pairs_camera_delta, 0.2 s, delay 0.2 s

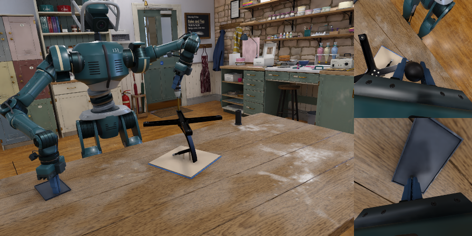R -470 280 956, 6 96 27, 12 -28 95, 2. L -7 -164 1239, -36 84 40, 36 -28 89, 34. Base. Camera 515, -6 -96 -27

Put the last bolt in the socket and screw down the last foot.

R: position x=+0 y=-3 z=-1 rotation rx=-0.1 ry=-1.0 rz=-0.3 grip=-2 | L: position x=+1 y=+5 z=+1 rotation rx=+0.0 ry=+0.1 rz=-0.2 grip=-34 | base forward=+0 left=+0 turn_left=+0.0
